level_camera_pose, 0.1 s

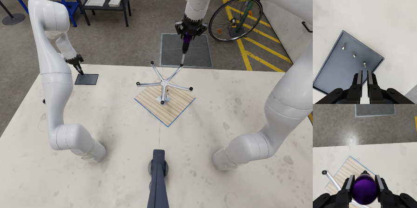R 146 423 619, 3 93 38, 99 1 -10, 36. L -523 762 710, 0 100 0, -55 0 83, 8. Camera 1570, 0 86 51, 100 0 0
R537606405503593538599501490036 L369691428500600500445500583008

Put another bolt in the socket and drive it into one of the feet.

R537606405503593538599501490027 L369691428500600500445500583009
